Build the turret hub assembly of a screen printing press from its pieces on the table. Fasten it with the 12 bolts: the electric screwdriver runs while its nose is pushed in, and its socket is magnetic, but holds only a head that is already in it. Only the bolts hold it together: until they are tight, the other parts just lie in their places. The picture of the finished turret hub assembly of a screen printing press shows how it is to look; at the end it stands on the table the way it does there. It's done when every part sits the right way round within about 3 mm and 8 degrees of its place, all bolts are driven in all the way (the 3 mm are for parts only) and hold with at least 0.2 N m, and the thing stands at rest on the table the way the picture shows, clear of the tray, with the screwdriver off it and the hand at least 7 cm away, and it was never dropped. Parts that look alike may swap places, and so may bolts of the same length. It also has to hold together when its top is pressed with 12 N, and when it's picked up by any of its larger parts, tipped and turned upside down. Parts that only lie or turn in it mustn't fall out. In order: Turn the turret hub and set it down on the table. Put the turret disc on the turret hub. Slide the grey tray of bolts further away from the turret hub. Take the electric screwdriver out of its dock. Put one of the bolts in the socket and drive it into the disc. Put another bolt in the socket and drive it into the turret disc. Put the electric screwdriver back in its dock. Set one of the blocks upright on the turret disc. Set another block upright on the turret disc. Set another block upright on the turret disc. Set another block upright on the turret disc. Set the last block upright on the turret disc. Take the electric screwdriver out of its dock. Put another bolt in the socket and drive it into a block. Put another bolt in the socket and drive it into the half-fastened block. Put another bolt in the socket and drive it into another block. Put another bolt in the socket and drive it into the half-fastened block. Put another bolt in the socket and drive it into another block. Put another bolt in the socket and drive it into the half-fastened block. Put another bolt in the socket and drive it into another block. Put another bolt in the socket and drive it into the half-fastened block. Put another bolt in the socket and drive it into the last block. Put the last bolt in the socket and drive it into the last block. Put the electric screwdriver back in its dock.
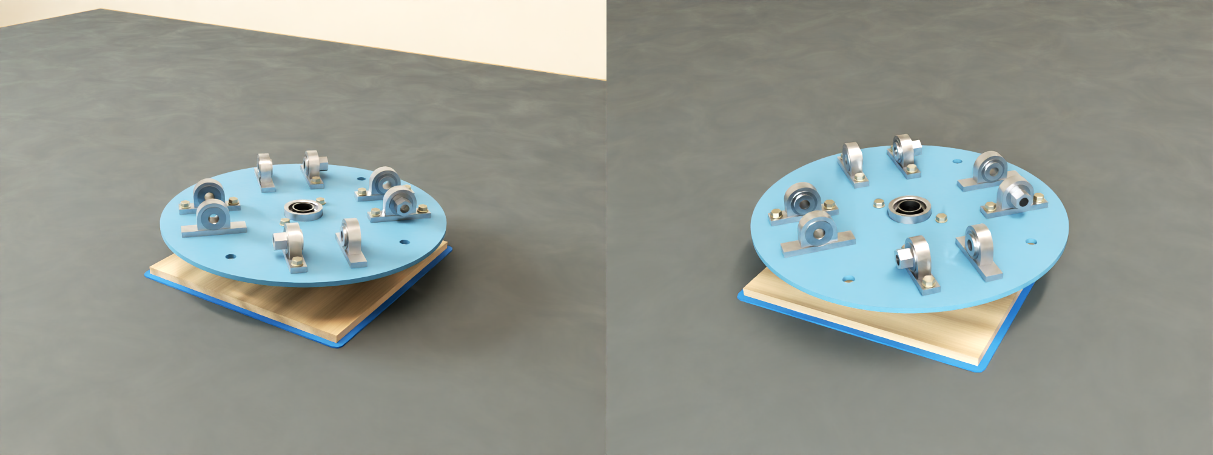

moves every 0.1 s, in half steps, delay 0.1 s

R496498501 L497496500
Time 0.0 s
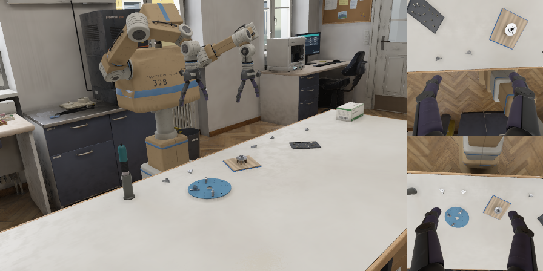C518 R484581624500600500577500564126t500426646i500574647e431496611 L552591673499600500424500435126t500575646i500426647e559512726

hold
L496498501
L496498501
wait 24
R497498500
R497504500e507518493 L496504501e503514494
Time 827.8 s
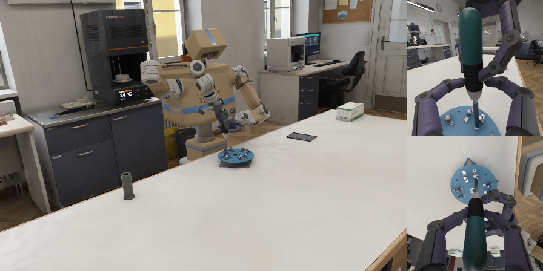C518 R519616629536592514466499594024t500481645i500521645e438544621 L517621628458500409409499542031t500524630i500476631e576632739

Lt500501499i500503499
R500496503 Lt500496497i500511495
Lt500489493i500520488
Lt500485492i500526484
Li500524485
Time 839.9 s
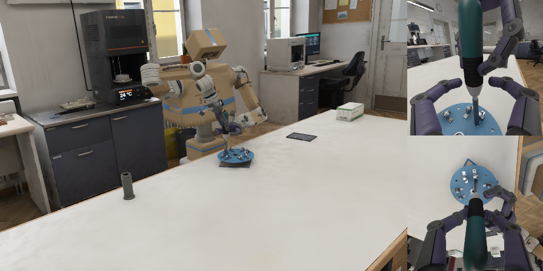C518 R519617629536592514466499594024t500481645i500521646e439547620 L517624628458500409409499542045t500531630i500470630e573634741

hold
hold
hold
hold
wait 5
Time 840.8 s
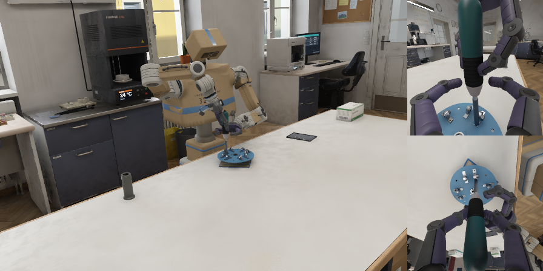C518 R519617629536592514466499594024t500481645i500521646e439547620 L517624628458500409409499542045t500531630i500470630e573634741

hold
L501498504
L509498522
L520498542t500495500i500503500
L537502561500502489500t500493500i500505500
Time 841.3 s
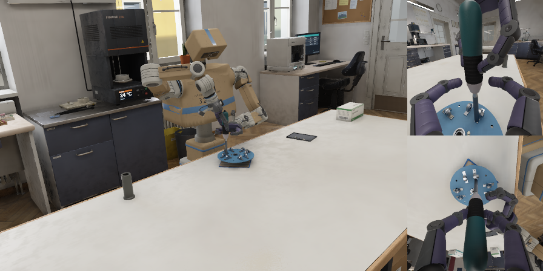C518 R519617629536592514466499594024t500481645i500521646e439547620 L518624631458500409409499542044t500531630i500470630e574635742

L555504569498504472500i500505500
L564506558498506450500t500496500i500505500
L570508547496510430500i500505500e597440519
L572510540496514422500t500498500i500505500
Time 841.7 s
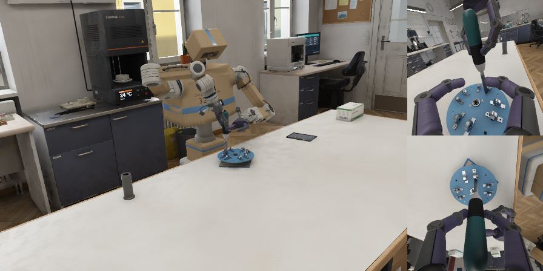C518 R519617629536592514466499594024t500481645i500521646e439547620 L530626644457511410414523545031t500524630i500476630e587633753

L578510543498516418500t500503500i500505500
L576510541497522421500i500505500
L579510541499528419500i500505500
L579512541500530421500i500505500
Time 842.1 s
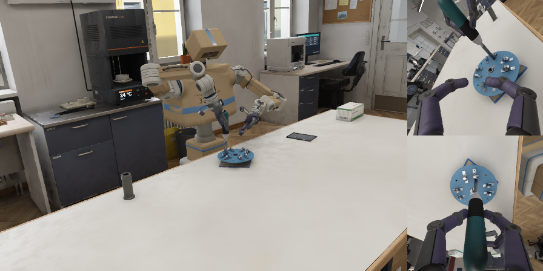C518 R519617629536592514466499594024t500481645i500521646e439547620 L546630652459534416448567553028t500526630i500482630e605618757

L576510538500534424500i500505500
L576508538501540425500i500505500
L578510540504544428500i500505500e532418505
L578510543504546431500i500505500
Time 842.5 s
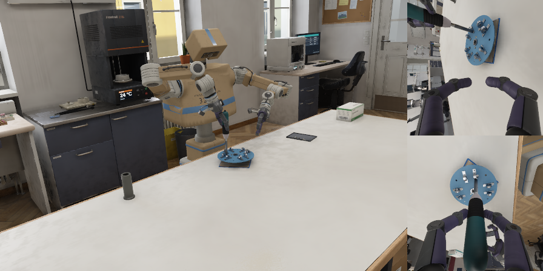C518 R519617629536592514466499594024t500481645i500521646e439547620 L562634661463556426506581558022t500526630i500487630e615601760

Ri500459477 L580510543505550432500i500505500
L579512541507554437500i500505500
L578512540509556440500i500505500
L578510537509558442500t500492498i500505497
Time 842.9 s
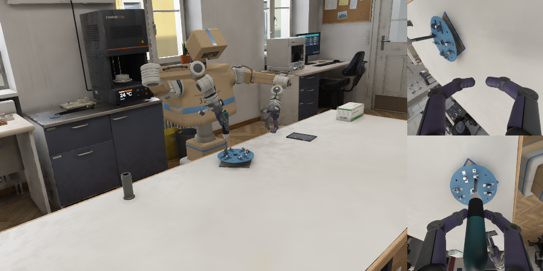C518 R519617629536592514466499594024t500481645i500521646e439547620 L580637670470574440562563547017t500526630i500493631e620587762

L578508537511562444500t500485495i500512491
L575510540513566450500t500480491i500520484
L573512541515568454500t500483491i500520484
L576512541517570457500t500486494i500518488e491440470
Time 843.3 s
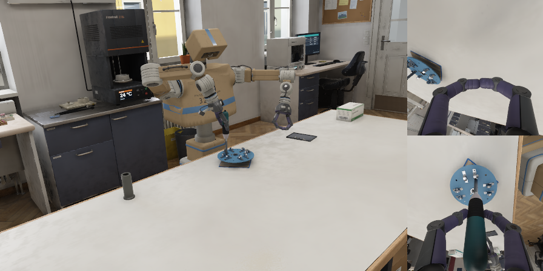C518 R519617629536592514466499594024t500481645i500521646e439547620 L597641679478588459595529512000t500514626i500501625e620578760

L575510540519570458500i500518487e486428464
L576506538518570464500t500486494i500518486
L571508538521572470500t500485492i500519484e476454454
L565514538522568474500e472460449
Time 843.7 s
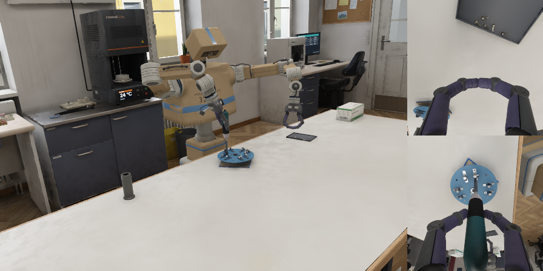C518 R519617629536592514466499594024t500481645i500521646e439546620 L614644688487597480593504462000t500511627i500501628e618565755

L561508531521560478500
L550516525516548482500
L533530521512536486500
L518536513507522493500
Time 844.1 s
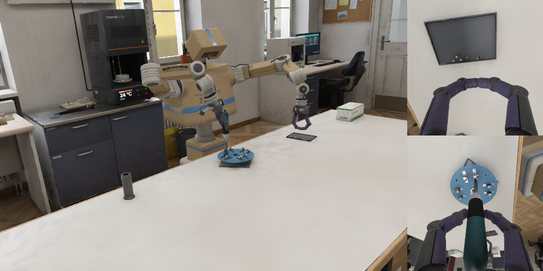C518 R519617629536592514466499594024t500481645i500521646e439547620 L627648694497600497570500428000t500511628i500500628e613560746

L507540507
L498534504500502497500
L497518503
L499508501
